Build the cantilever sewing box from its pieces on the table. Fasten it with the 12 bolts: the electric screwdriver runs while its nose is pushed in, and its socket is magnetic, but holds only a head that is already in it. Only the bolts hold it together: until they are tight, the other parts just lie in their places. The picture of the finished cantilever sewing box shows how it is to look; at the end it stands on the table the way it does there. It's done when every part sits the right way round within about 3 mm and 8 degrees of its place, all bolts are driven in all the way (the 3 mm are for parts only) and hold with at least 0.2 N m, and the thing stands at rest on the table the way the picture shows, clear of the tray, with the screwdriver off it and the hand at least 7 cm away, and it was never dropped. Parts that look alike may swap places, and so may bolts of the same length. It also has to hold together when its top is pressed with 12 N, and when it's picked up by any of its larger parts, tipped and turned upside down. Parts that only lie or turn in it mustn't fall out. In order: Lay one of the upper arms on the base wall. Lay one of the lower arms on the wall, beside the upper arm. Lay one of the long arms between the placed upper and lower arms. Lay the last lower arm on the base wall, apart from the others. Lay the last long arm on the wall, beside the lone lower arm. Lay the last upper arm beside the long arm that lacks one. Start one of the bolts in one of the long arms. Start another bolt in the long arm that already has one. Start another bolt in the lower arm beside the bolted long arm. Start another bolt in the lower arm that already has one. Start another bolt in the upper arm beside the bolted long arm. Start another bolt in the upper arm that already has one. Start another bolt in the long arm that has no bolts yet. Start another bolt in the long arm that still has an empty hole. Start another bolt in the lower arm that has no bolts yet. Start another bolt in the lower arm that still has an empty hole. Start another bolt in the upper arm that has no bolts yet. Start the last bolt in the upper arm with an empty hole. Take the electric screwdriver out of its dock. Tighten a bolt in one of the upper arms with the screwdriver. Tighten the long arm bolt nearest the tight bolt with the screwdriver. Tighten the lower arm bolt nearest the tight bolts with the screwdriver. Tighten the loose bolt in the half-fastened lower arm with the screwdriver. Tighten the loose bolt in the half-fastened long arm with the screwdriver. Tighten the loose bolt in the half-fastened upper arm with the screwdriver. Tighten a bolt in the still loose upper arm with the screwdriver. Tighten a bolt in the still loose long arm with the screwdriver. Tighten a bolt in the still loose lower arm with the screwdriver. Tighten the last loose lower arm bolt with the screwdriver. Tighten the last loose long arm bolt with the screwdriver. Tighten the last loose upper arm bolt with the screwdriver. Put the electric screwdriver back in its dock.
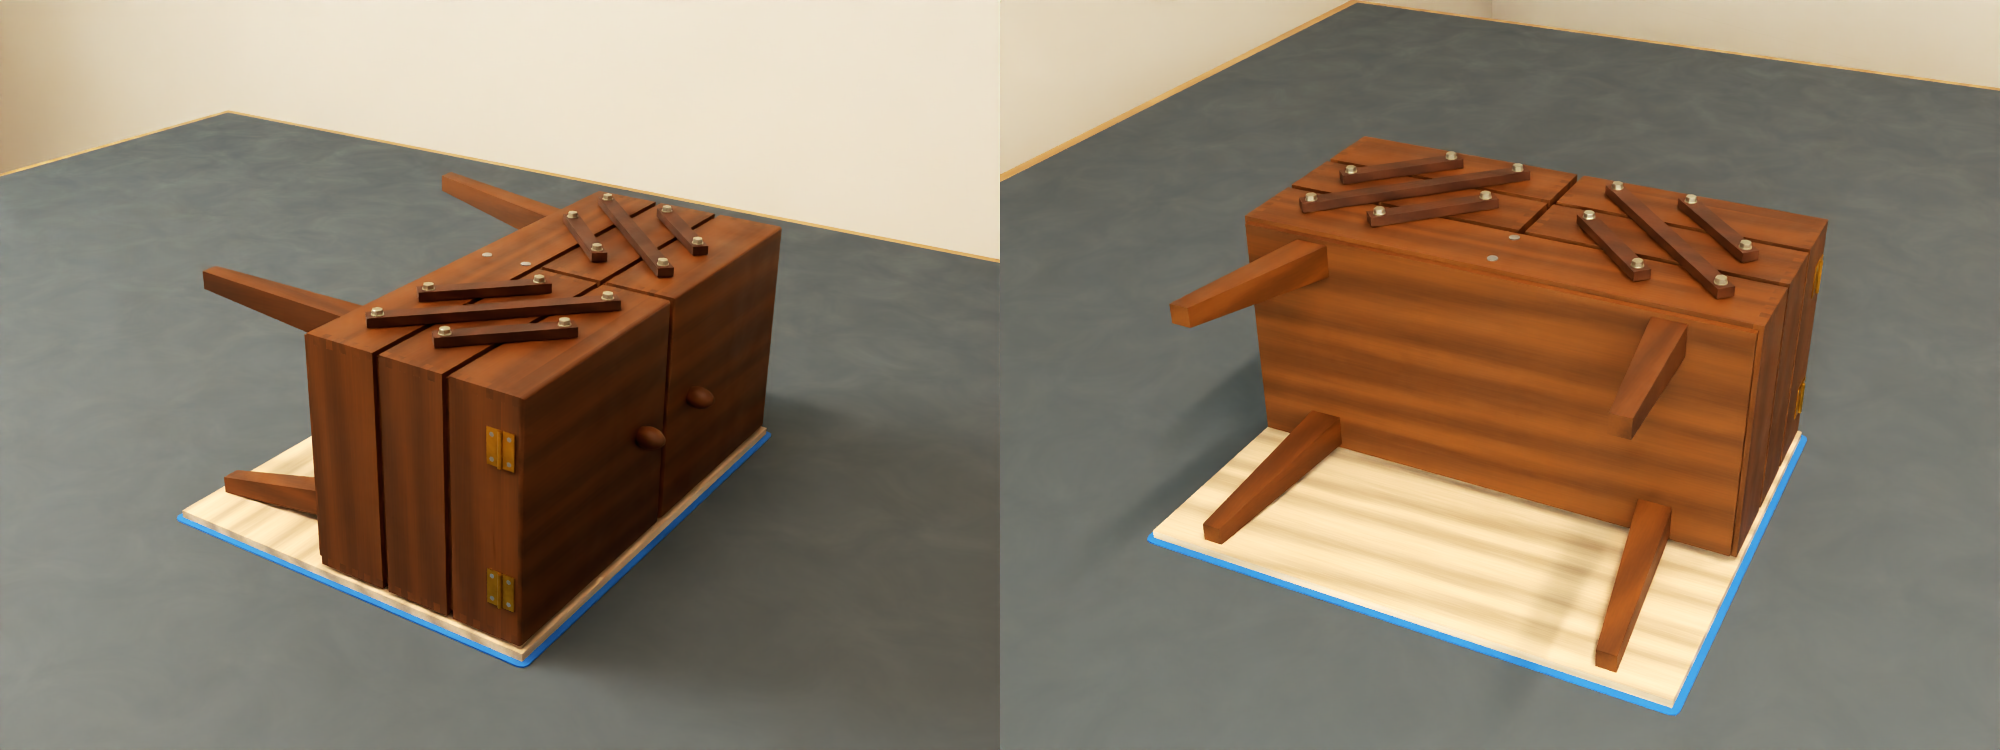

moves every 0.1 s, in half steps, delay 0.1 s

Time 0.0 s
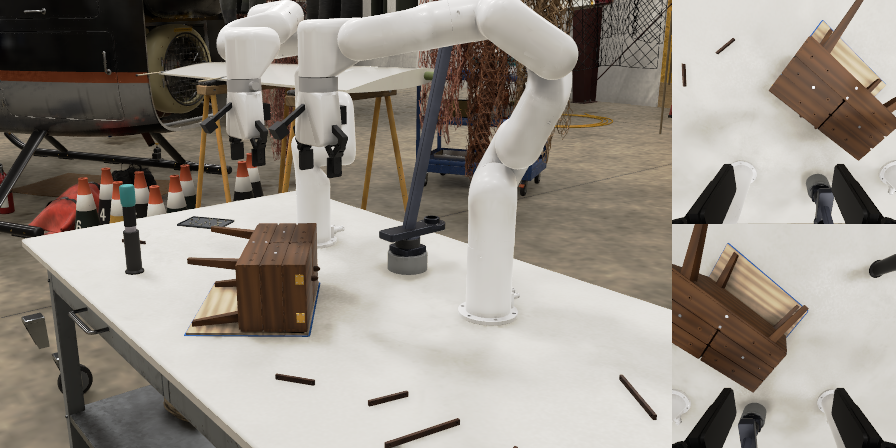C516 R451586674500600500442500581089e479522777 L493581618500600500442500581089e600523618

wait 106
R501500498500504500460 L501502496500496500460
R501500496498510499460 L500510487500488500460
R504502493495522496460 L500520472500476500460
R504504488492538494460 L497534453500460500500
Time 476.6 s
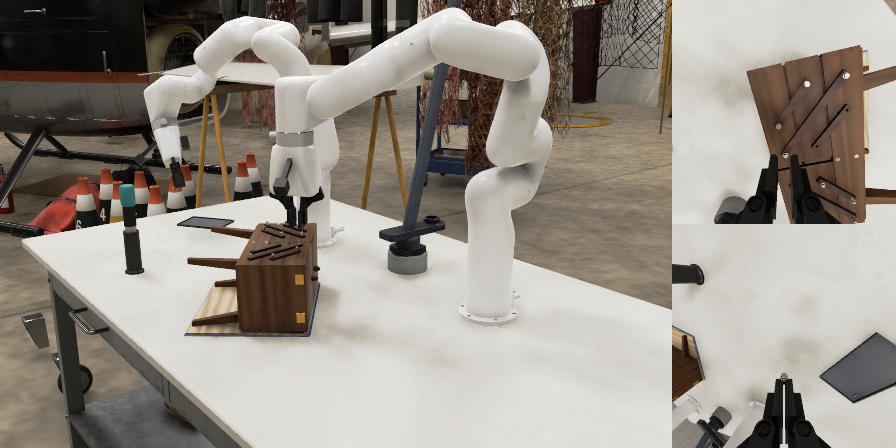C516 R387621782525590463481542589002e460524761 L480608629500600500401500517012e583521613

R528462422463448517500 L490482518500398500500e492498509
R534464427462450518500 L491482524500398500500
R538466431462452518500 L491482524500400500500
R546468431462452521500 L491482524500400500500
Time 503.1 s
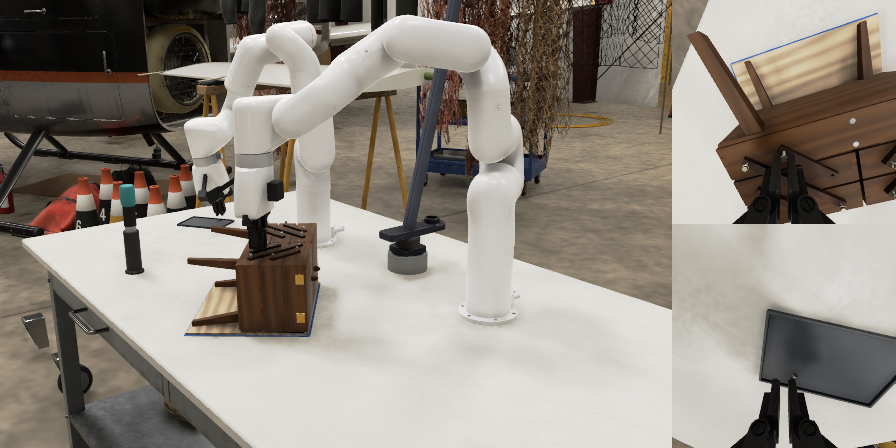C516 R410651814518596519403513523008e468522765 L461618621500600500534500594006e562523628

R488492496523542498500
R488492496518534500500
R493496496516524500500
R493496499510516500500
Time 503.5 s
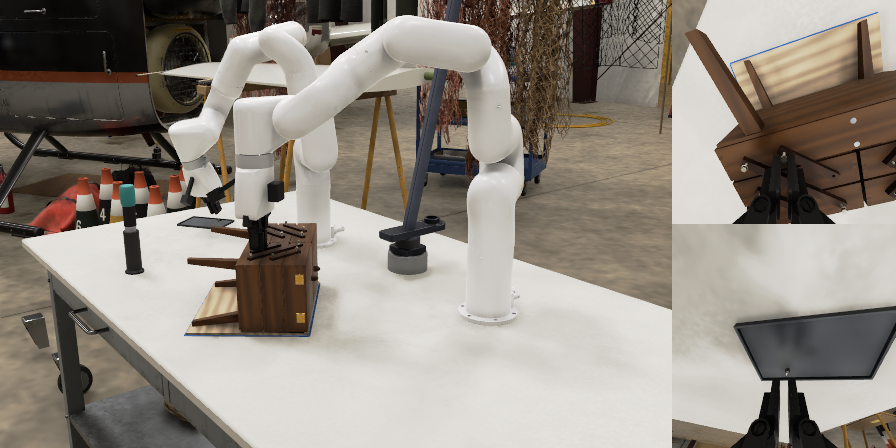C516 R407649812526592528415508553008e463523762 L461618621500600500534500594006e562523628

R497498497506508499500
R497498500503504500500
hold
R500500500
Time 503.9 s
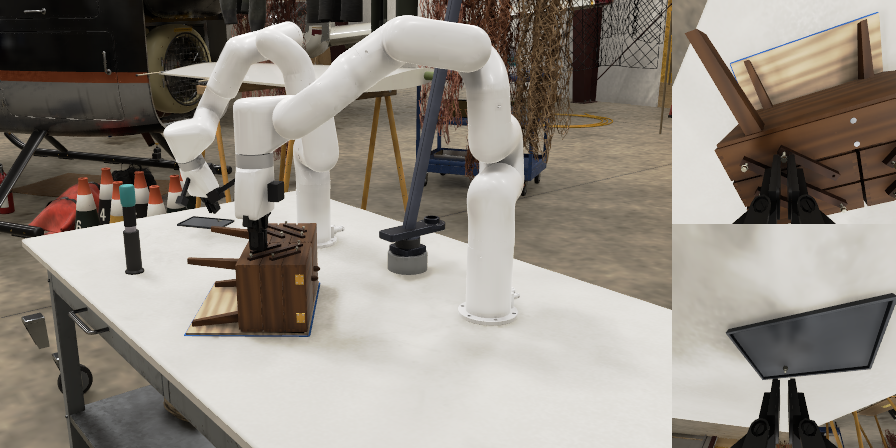C516 R406649812529591531420505560008e461524761 L461618621500600500534500594006e562523628

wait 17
R502502501
R506506508
R513512516 L502502501
R514516521
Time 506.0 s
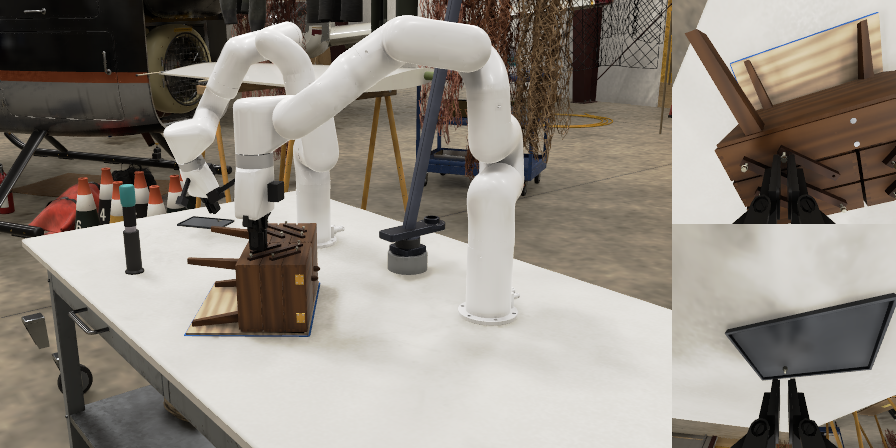C516 R406649813529591531420505560008e461524761 L461618621500600500534500594006e562523628

R514518521 L503502503
R516518521 L502502501
R515516517
R508514512500498500500 L498502499
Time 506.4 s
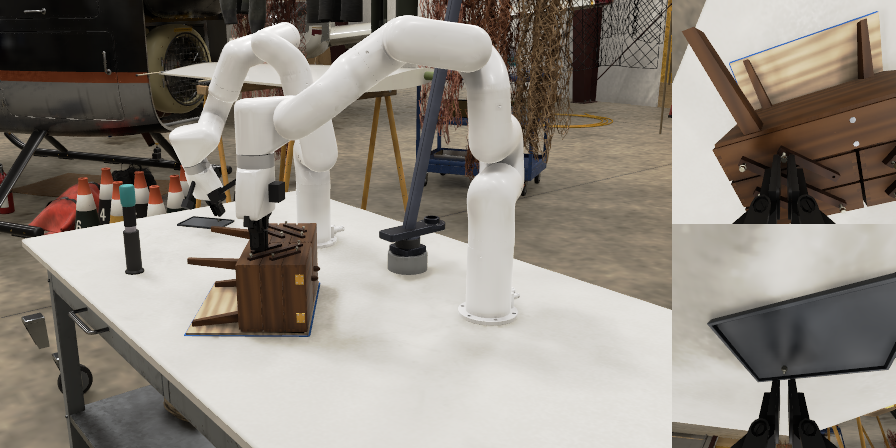C516 R409652817529591531420505560008e458525762 L461618621500600500534500594006e562522628

R502510507
R499508502 L501500498
R498510499 L503502500
R501508498 L502502501
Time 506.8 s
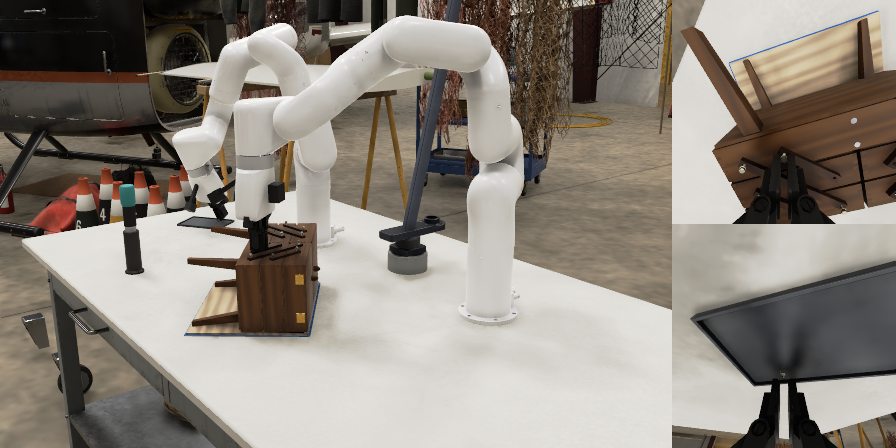C516 R410655819529591531420505559008e456526762 L461618621500600500534500594006e562523628

R501506498 L499502502
R500504500
L501502498
R500504500 L503502500
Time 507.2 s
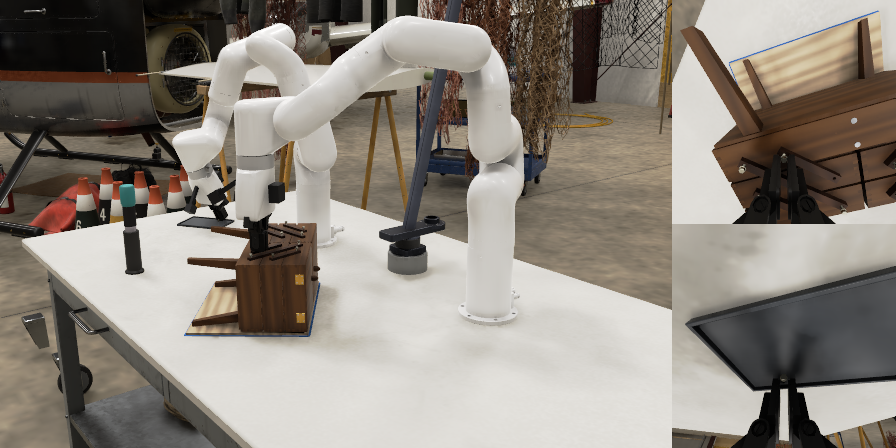C516 R410656819529591531420505559008e455526762 L461619621500600500534500594006e562523628

hold
L500504503
L499504502
L500504500
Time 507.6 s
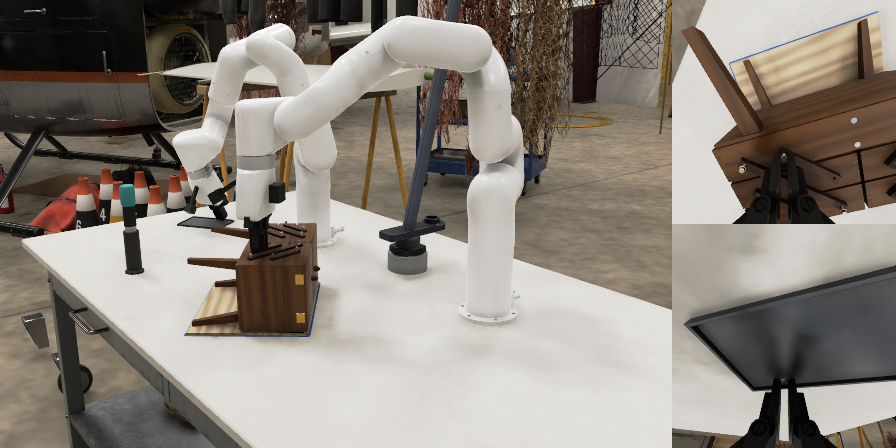C516 R410656819529591531420505559008e455526762 L461619621499600500534500594006e562522628

L501504498
L503504500
L503504503
L502504501
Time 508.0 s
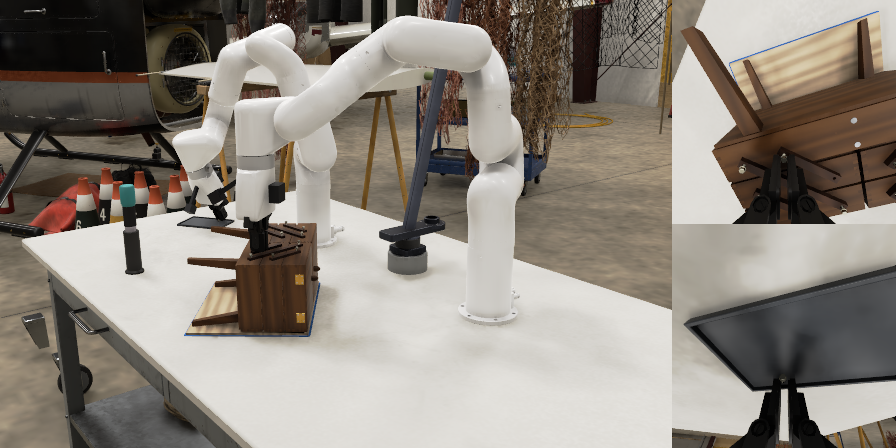C516 R410656819529591531419505559008e455526762 L461619621499600500534500594006e562522628

L499504502
hold
hold
hold
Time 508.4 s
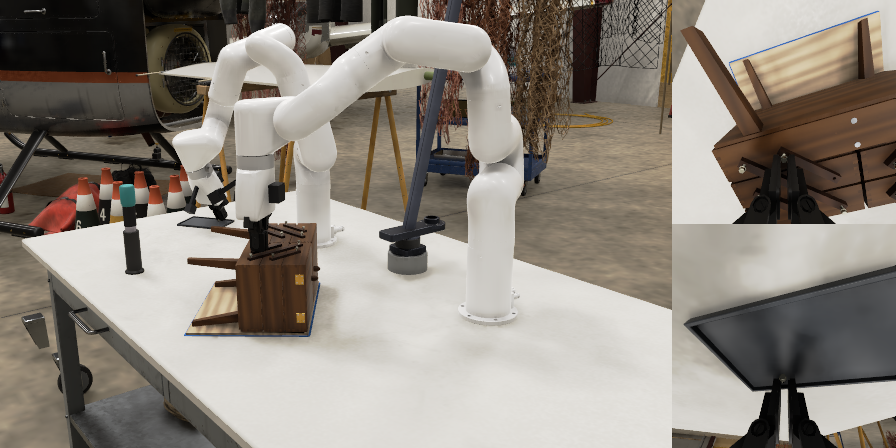C516 R410656819529591531420505559008e455526761 L461619621500600500534500594006e562523628

hold
hold
R501504498500500500492 L500504500500514500500
L500504497500538500500
L497504495500568500500
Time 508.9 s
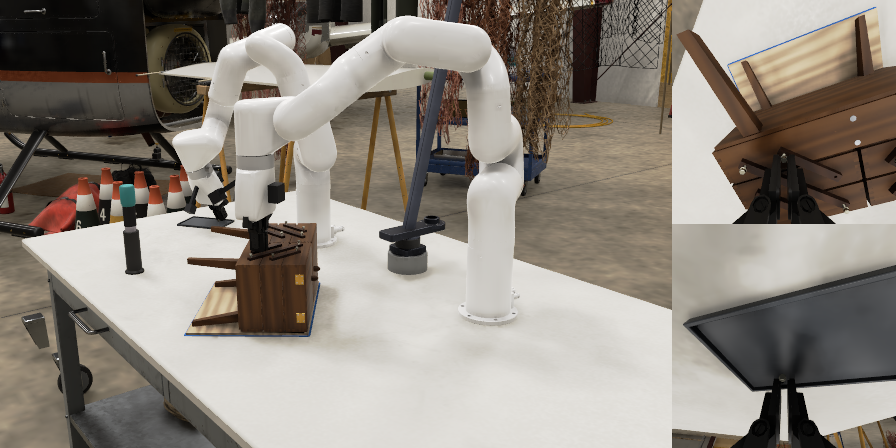C516 R410656819528591532420505559004e455526761 L461619621500600500541500591006e562523628

L495506493500592500500
L492506494499608502500
L491506495499614502500
L490506497497616500500
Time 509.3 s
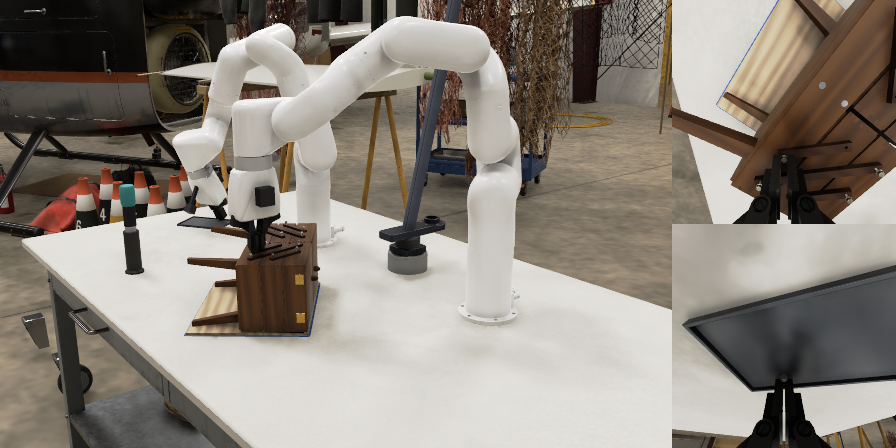C516 R410656819528591532420504559002e455526761 L460619619499600500588500547006e561523627

L488506498497616500500
L489506501500616500500
L489506504500618500500
L492506506500616500500
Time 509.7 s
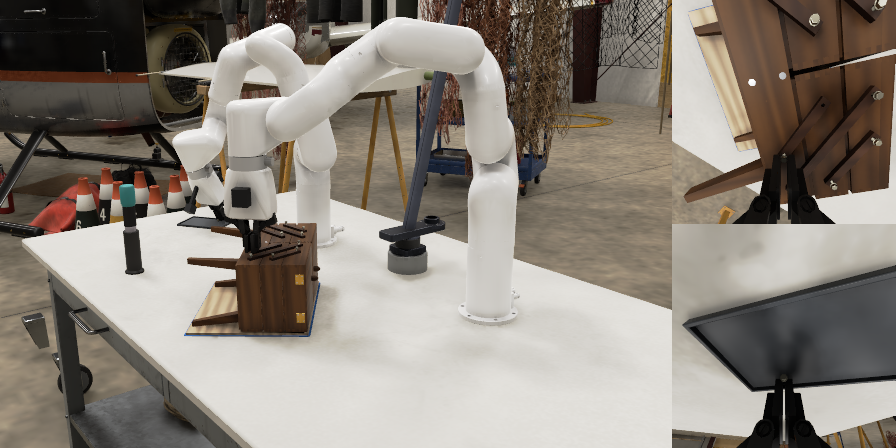C516 R410656819528591532420504559002e455526761 L457619619500600500594500465006e559523628

L494506508500616500500
R501498498 L495506509500616500500
R501488498 L497506510500616500500
R501470498 L501506511500616500500
